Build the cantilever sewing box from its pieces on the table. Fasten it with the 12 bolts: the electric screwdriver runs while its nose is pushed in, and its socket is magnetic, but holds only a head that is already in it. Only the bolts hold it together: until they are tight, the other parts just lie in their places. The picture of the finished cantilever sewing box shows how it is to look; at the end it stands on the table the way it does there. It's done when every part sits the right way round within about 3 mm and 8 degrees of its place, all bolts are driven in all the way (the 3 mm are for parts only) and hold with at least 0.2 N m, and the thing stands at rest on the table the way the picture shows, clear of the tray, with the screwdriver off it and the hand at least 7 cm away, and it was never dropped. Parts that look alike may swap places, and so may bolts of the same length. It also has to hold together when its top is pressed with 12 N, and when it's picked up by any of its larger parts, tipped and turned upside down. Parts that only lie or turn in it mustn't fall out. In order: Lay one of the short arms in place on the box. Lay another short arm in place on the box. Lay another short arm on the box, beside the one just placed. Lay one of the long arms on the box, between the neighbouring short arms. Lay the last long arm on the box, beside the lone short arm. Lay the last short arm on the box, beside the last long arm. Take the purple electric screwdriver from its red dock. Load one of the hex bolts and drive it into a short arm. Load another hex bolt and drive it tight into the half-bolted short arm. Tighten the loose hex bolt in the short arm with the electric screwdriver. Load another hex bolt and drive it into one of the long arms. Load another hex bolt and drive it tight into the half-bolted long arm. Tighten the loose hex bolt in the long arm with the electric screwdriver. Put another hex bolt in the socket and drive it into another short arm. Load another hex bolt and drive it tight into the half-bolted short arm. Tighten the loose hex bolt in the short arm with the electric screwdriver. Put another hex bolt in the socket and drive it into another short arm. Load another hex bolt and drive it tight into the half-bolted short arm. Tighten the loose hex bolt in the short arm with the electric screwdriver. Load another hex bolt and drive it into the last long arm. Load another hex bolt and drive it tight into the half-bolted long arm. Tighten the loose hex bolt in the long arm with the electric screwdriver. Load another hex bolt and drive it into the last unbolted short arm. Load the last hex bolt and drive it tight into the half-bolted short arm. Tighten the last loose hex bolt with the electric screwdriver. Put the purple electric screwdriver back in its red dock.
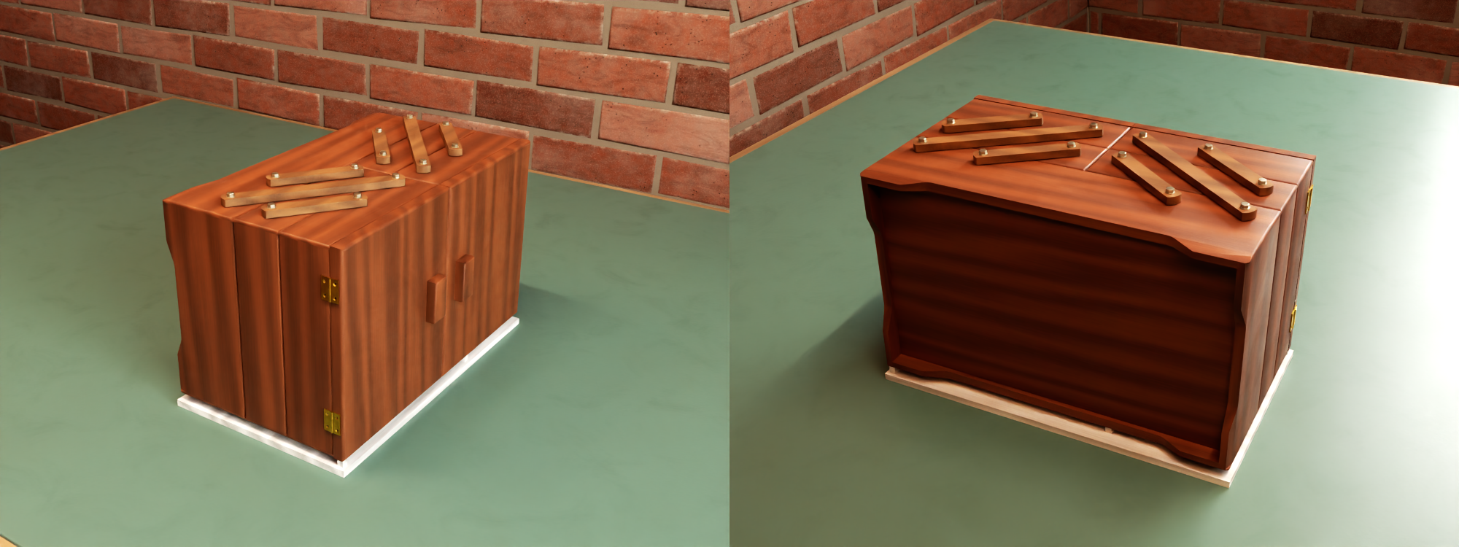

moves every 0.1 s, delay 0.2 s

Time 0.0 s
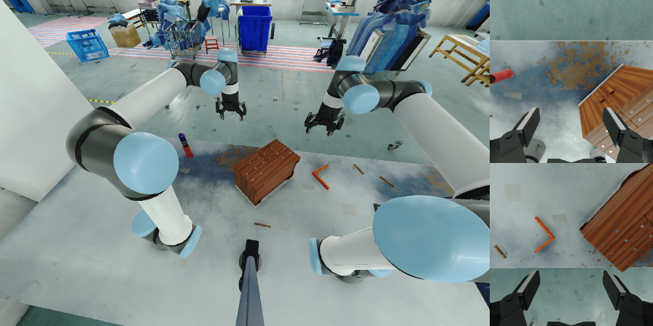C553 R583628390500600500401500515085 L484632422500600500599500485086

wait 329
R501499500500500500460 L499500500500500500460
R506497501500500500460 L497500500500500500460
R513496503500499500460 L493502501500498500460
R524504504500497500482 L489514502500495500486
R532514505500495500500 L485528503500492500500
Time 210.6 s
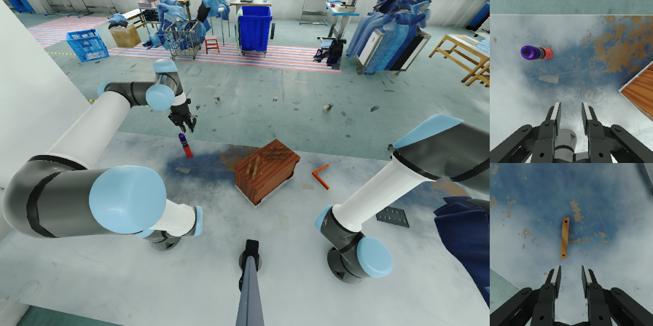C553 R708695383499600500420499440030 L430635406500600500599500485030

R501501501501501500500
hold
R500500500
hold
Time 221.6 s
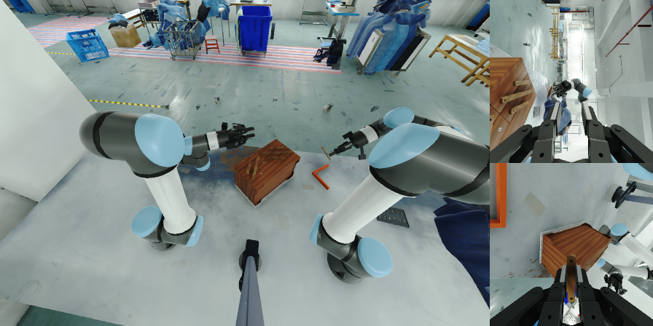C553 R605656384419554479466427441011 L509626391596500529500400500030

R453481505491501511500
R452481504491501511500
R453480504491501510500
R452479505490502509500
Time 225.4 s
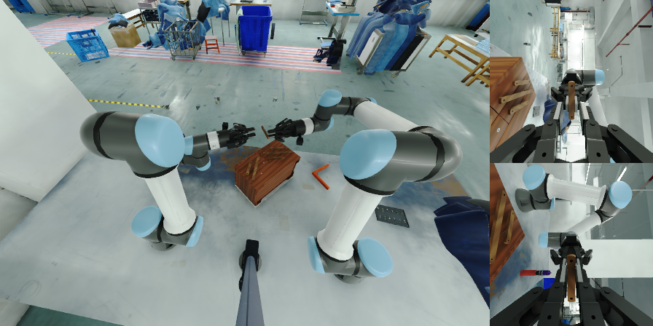C553 R528626389404500472500400501011 L510626392596500528500400501024

L515501506
L514500505
L511500504
L507500502
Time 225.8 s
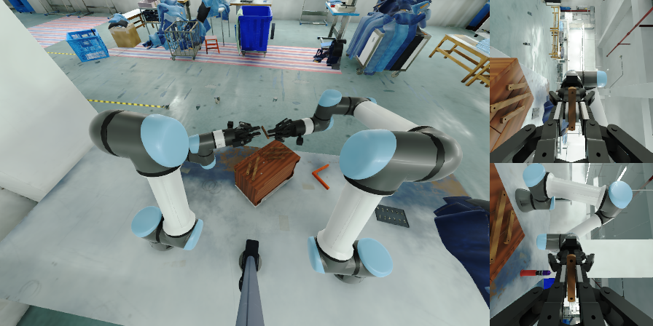C553 R528626389404500472500400501011 L516627394596500528500400501024

L503500501
hold
hold
L500500500500500500476
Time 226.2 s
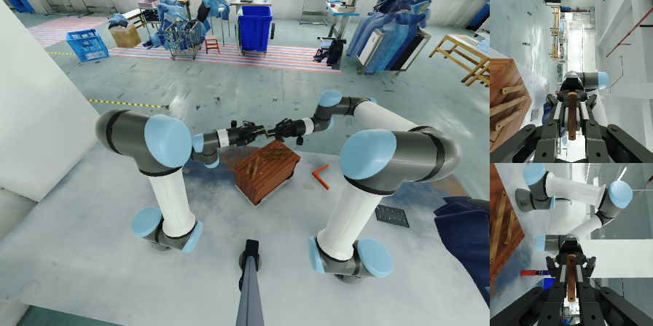C553 R528626389404500472500400501011 L519627396596500529500400501024

hold
hold
L500500499
hold
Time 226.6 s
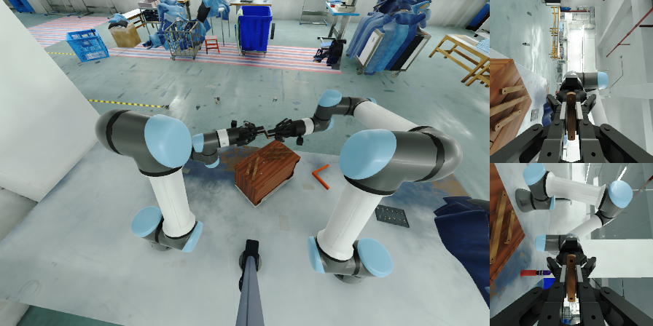C553 R528626389404500472500400501011 L519627396596500529500400501011

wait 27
R500500501500500500519
hold
R500500500
hold
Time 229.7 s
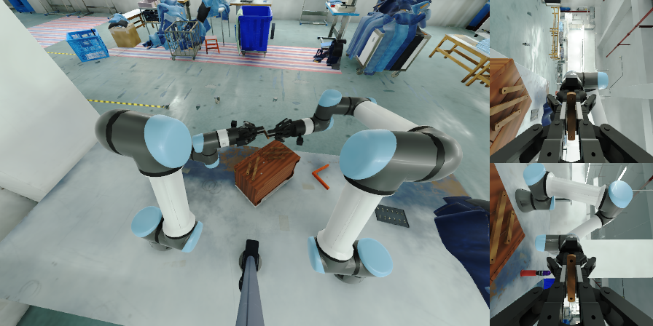C553 R528626389404500472500400501013 L519627395596500529500400501011

hold
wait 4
R505500502
R513500504
R522500507 L497502498
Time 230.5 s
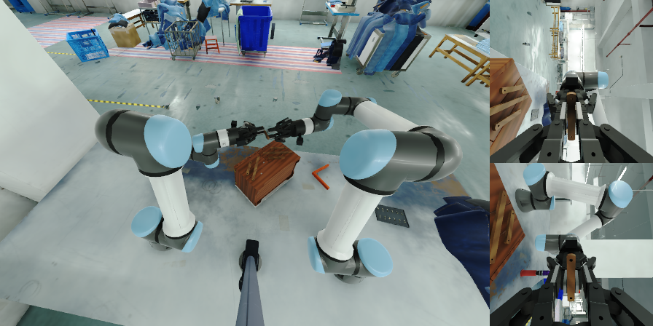C553 R528626389404500472500400501031 L519627395596500529500400501011

R528499509 L493505493
R529500509 L493507492497498504500
R525500508500500500479 L497508495494495509500
R523502506501500500500 L500509496494494514500
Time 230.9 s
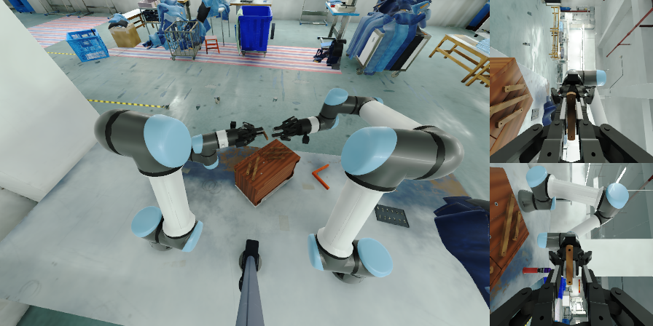C553 R535626391404500472500400501031 L519627395596500529500400501011

R522505501502500500500 L500509495494494516500
R525508495505500497500 L500510492494496517500
R532510490509500494500 L500510492495497517500
R537513487510500491500 L500510491496498517500
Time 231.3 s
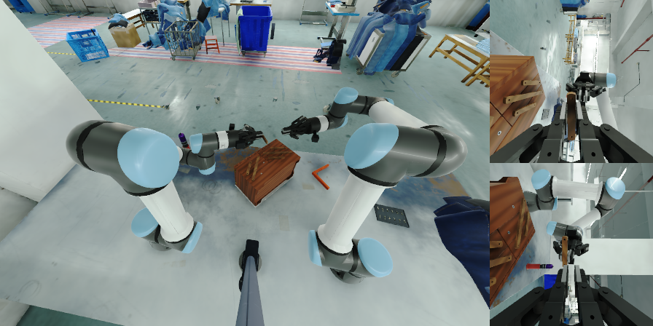C553 R547627394404500472500400499009 L518631392592518534516402509011

R541517484510501489500 L500510490496499518500
R542519482510501488500 L501510490496500518500
R543520481509501487500 L502511490497501518500
R543519481507502486500 L501511490497502517500
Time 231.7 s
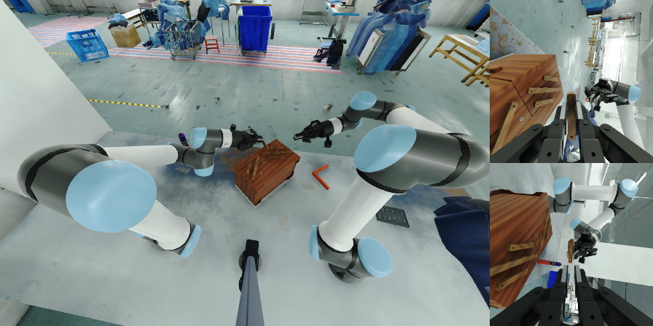C553 R563633389404514474489402486009 L518636388585541534538409515011

R544518480507502485500 L501510490497503517500
R543518481506503485500 L501509491498504517500
R543520481505503485500 L501510491498505517500
R542520482504503485500 L501510492498505516500
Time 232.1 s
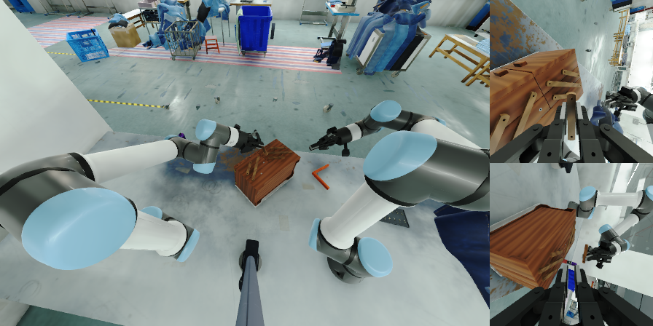C553 R582641380408534480471407476009 L518641384573562529560422517011

R544520482503504484500 L502510493498506515500
R545519482502505484500 L502509494498506515500
R546520481502505485500 L501508494498507515500
R545520481501505485500 L500507494498507515500
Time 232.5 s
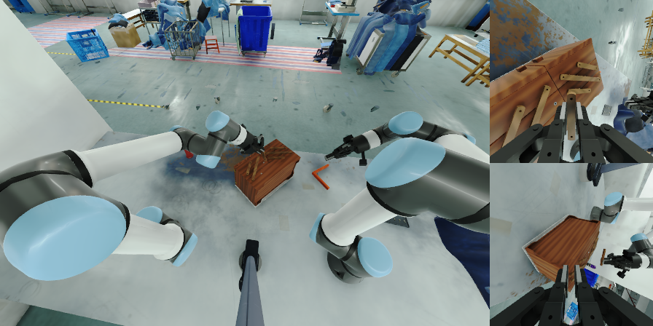C553 R601650372416553488451417473009 L519645381558578521578439513011

R542520481501505485500 L501507494498508515500
R542520482500505485500 L501507494498508514500
R542520484499506485500 L501506495498508513500
R544520483499506485500 L501506495498509514500
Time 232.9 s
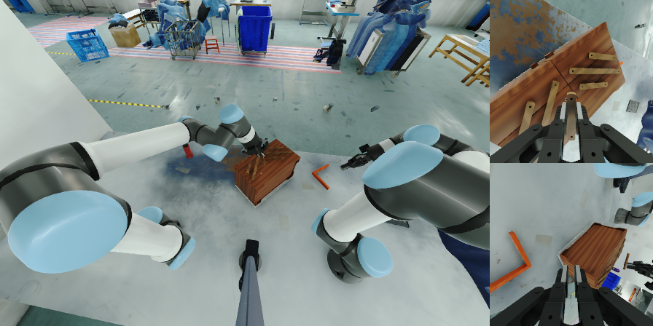C553 R620659364428569495434429476009 L519649378541590513591458505011

R544520482499507486500 L500506495498509514500
R543520482499507486500 L500506495498509514500
R543520482499507486500 L500505497497510513500
R544520482498507486500 L500505497497510513500
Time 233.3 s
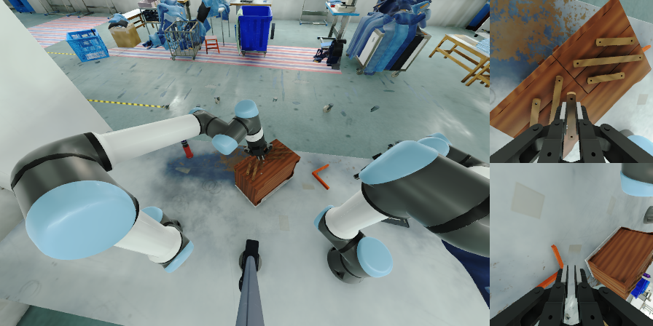C553 R639667356443582501419443483009 L520652376523597507597477494011

R544519483498508486500 L499505498497510513500
R545518482498508486500 L500506498498508510500
R547517480497508486500 L500508498499504505500
R546517480497508487500 L500508497
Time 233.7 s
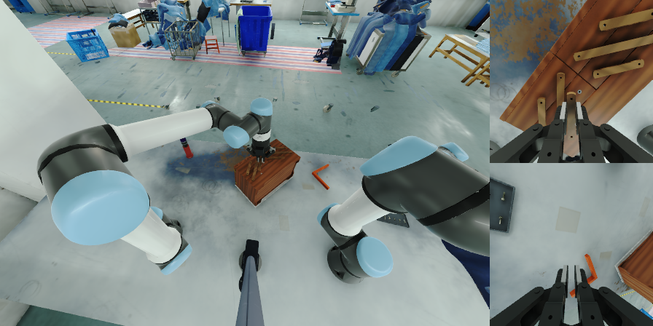C553 R655675350457590504410457492009 L519654374507600501598493482011

R543518481497509487500
R538517483497509487500
R534515486497509487500
R530514488496509488500
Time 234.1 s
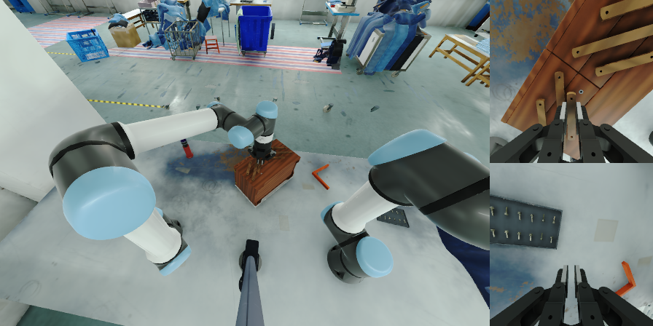C553 R677684340477597505403476507009 L519657373500600500597500476011

R525513490496509488500
R517512493497507490500
R509511495499504494500
R503508498500502497500
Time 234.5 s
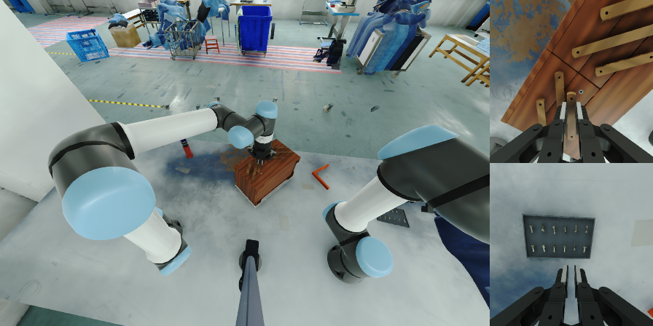C553 R691690334494600502402493521009 L519657373500600500597500476011

hold
hold
hold
hold
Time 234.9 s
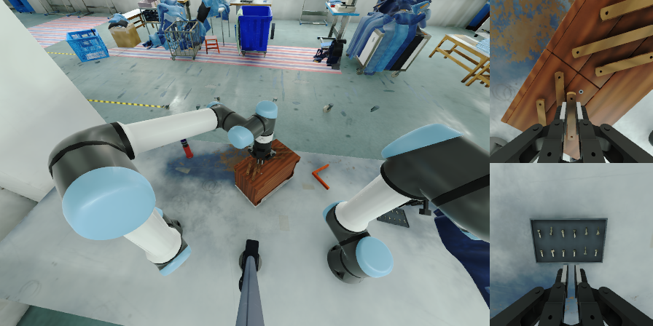C553 R693693333499600501403499525009 L519657374500600500597500476011

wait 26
L504501500
L508503500
L509506499
L508508499
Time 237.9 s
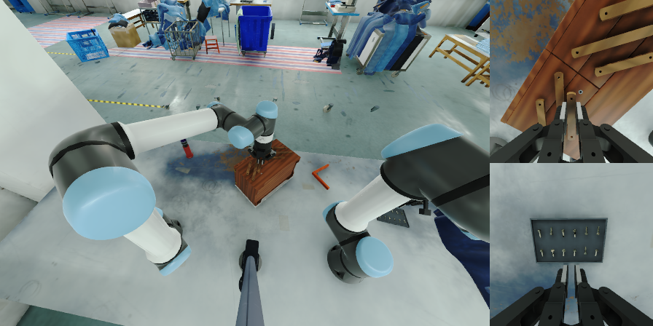C553 R693693333499600501403499525009 L520657374501600500597499476011

L505507499
L502506500
L500504500
hold
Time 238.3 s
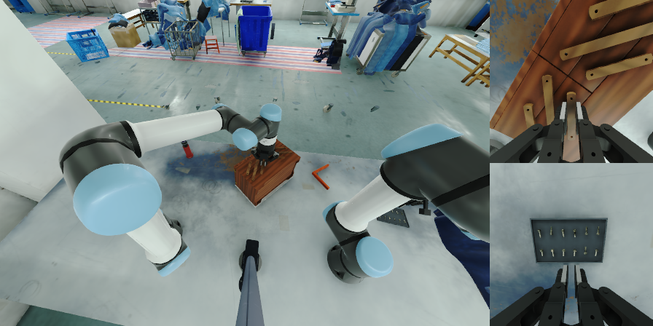C553 R693693333499600501403499525009 L523659373500600500597500476011

hold
hold
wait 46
L500502500500500501514
L500502500500500501508
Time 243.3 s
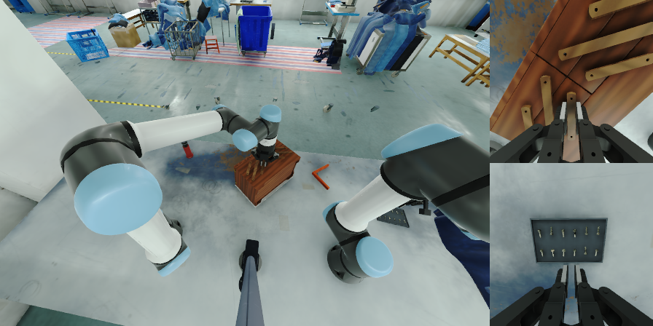C553 R693693333499600501403499525009 L523660373501600500597499476011

hold
hold
hold
hold
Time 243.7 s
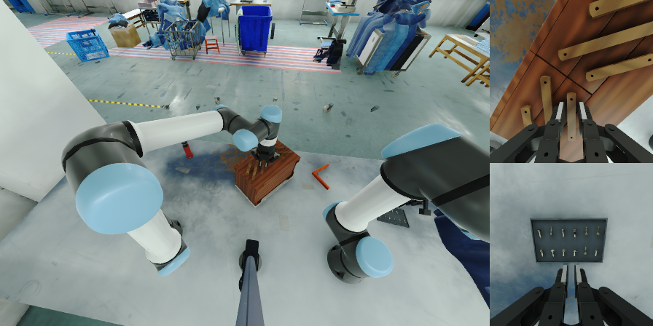C553 R693693333499600501403499525009 L523661373500600500597500476020

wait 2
L500500500
L500497500
L499493500500500500540
L496487502500500500540
L493484504500500500538
L482485508
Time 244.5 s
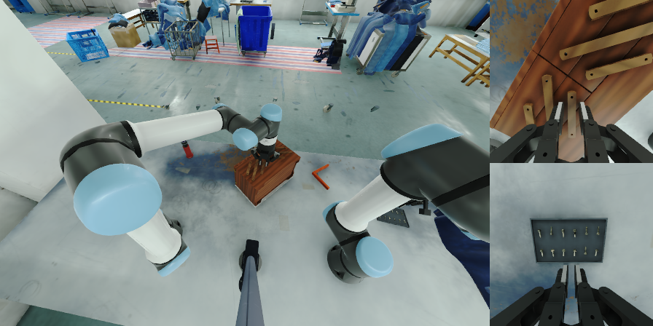C553 R693693333499600501403499525009 L523659373500600500597500476037

L469489512
L460493517500499500500
L455496522
L455499523500499500500
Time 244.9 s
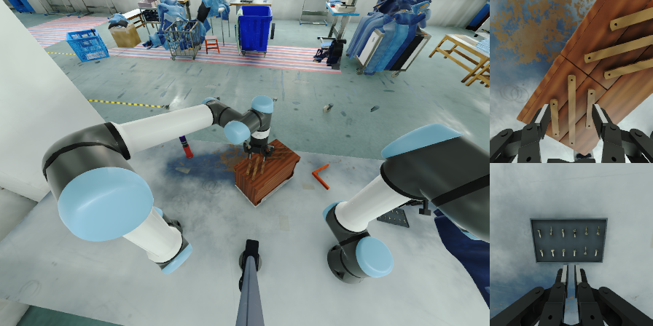C553 R693693333499600501403499525009 L513653377500600500597500476060

L456500523
L456499524500499501500
L454496525
L453495524500499501500
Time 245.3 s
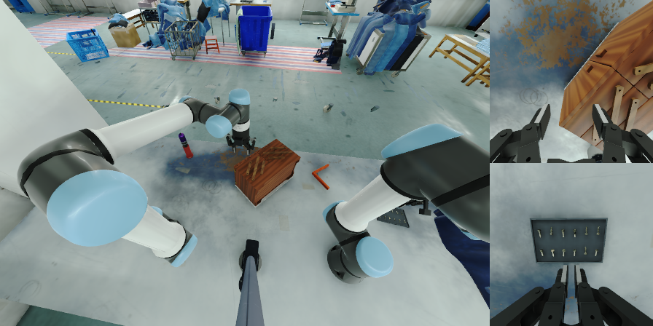C553 R693693333499600501403499525009 L494652387501600500597499478060

L454496523500498501500
L454500523
L453503523
L454502523500499501500
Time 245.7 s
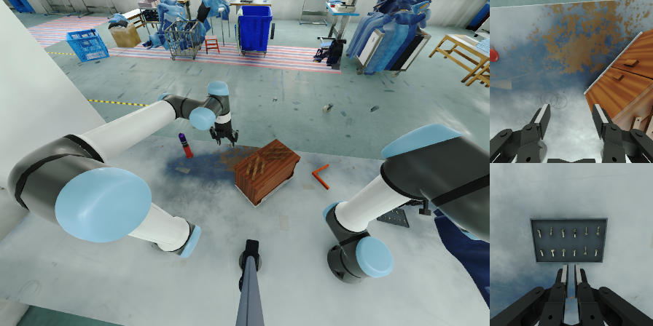C553 R693693333499600501403499525009 L474651398501600499598499480060

L454500524
L456500524501499501500
L456502524501499501500
L453502524500499501500
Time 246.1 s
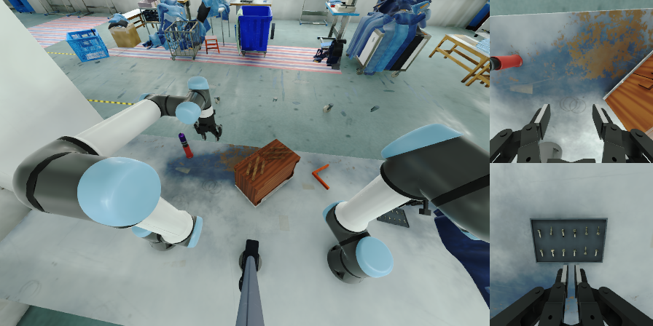C553 R693693333499600501403499525009 L454651408501600499598499481060

L451501524500499501500
L453500522500499501500
L455501521500498501500
L457501520
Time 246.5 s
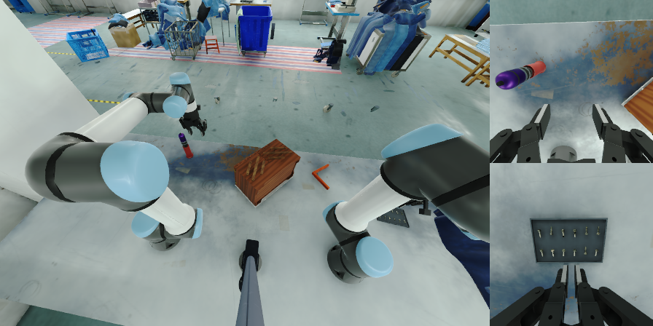C553 R693693333499600501403499525009 L433652418501600500598499482060

L460501519
L466502516501499501500
L471504514
L480505511
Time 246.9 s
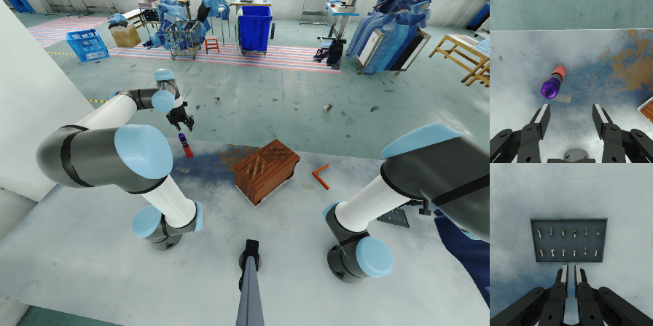C553 R693693333499600501403499525009 L415652427501600500599499484060

L486506507
L492505503500499500500
L497502501
hold
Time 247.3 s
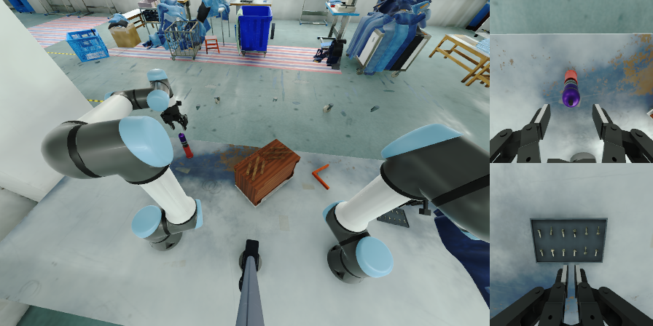C553 R693693333499600501403499525009 L407654431501600500599499485060

hold
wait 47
R499501499 L500501500500500500492
R496504495500497500500 L500505499
R494508489500495500500 L501512497
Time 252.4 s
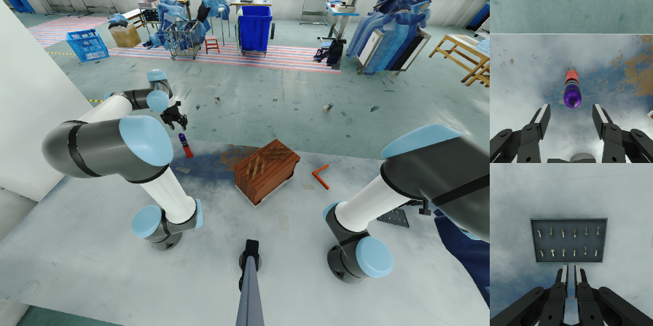C553 R693693333499600501403499525009 L406655431501600500599499485060

R492512485500494500500 L501518497
R491515483499494500500 L500523498
R493515487499496500500 L500526498
R495513493500498500500 L500527498
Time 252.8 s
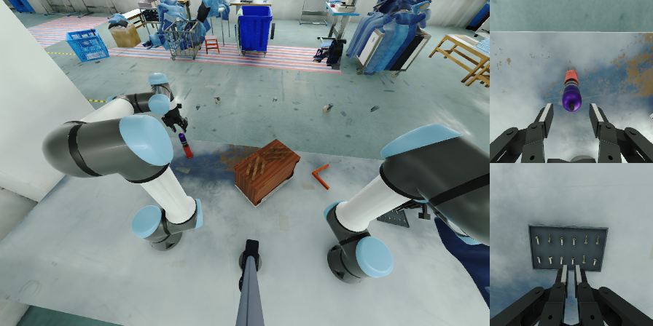C553 R691697329499600501402499519009 L407659430501600500599499485052

R497508498500499500500 L500523499
L499519499
L499513499
L500509500
